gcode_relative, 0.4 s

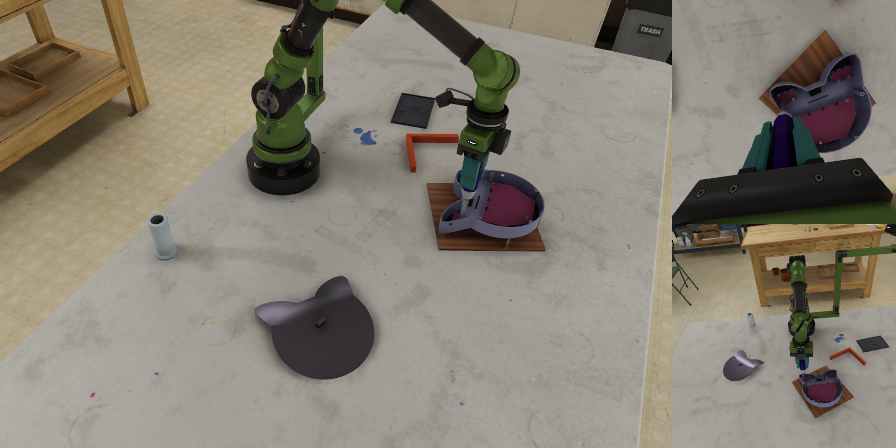R 430 -13 159, 1 0 -100, 13 99 0, 28. Camera 542 -841 811, -31 64 -70, 90 44 1

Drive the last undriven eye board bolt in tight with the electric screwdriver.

G91 G1 X0.1 Y-0.3 Z-1.6 A0.0 B0.0 C0.0 S0.0
